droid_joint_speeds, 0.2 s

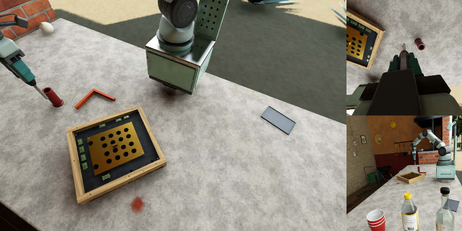R joints 35 41 1 82 0 57 -38, 461 -352 260, 1 0 -100, 6 -100 0, 29. Camera 604 231 644, -51 -19 -84, -44 89 6

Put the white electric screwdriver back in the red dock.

[0.41, 0.15, 0.02, -0.21, 0.01, 0.07, -0.47, 1.00]
